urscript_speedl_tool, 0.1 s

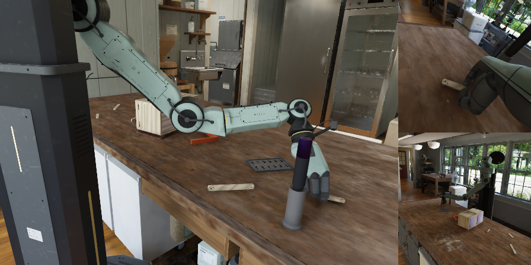R 360 416 663, 25 97 -7, -22 -1 -98, 3, tips 22 38 129, 24 68 131, 8 53 80, -13 50 71. Base. Camera 425, 1 32 95, 100 -2 0

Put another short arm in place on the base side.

speedl(in_tool([0.006, 0.000, -0.028, 0.00, 0.00, 0.00]), a=5)
rq_move(255)
set_thumb([0.000, 0.000, 0.000])
set_index([0.000, 0.000, 0.000])
set_middle([0.000, 0.000, 0.000])
set_ring([0.000, 0.000, 0.000])
set_base([0.000, 0.000, 0.00])
